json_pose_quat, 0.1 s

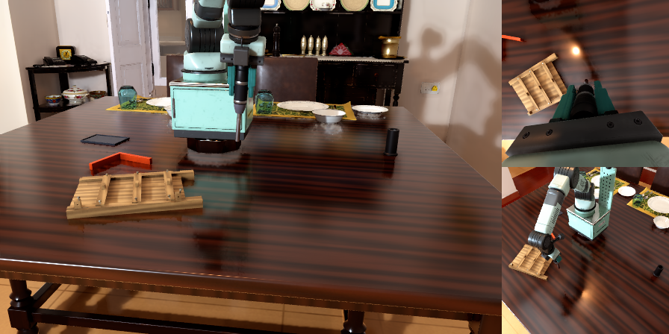R 464 168 279, -30 -7 -95, -5 100 -6, 34. Camera 1436 313 429, -94 -12 -33, -13 99 1
{"arm": {"position": [0.464, 0.168, 0.279], "rotation": [0.151, 0.020, -0.988, 0.034], "gripper": 0.034}}

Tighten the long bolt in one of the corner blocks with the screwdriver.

{"arm": {"position": [0.492, 0.125, 0.268], "rotation": [0.138, 0.024, -0.990, 0.030], "gripper": 0.024}}
